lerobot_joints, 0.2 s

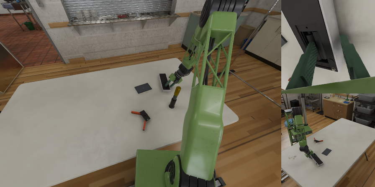R joints 12 46 113 45 38 -57, 775 -44 20, -2 46 -89, 7 -89 -46, 43. Torso joints 587. Base. Head 2 48. Camera 19 197 747, 67 2 -74, 3 -100 0
{"j1.pos": 11.9, "j2.pos": 46.4, "j3.pos": 113.0, "j4.pos": 45.3, "j5.pos": 38.2, "j6.pos": -57.0, "grip.pos": 41, "t1.pos": 586.9, "forward.pos": 0.0, "left.pos": 0.0, "turn_left.pos": 0.0, "pan.pos": 1.9, "tilt.pos": 47.9}

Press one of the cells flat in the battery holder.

{"j1.pos": 11.9, "j2.pos": 46.4, "j3.pos": 113.0, "j4.pos": 45.3, "j5.pos": 38.1, "j6.pos": -57.0, "grip.pos": 42, "t1.pos": 586.9, "forward.pos": -0.1, "left.pos": 0.1, "turn_left.pos": 0.0, "pan.pos": 2.0, "tilt.pos": 47.9}
